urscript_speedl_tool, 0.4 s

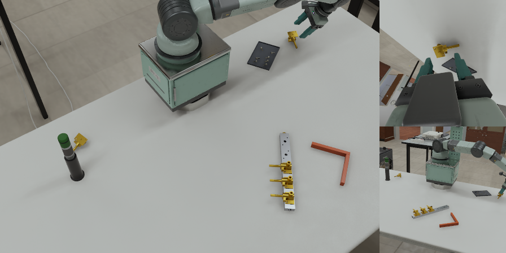R 460 1196 1443, -43 88 18, 25 31 -91, 56. Camera 1276, 0 79 61, 100 0 0

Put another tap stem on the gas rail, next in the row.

speedl(in_tool([0.006, -0.010, 0.031, 0.04, 0.05, -0.13]), a=5)
rq_move(102)
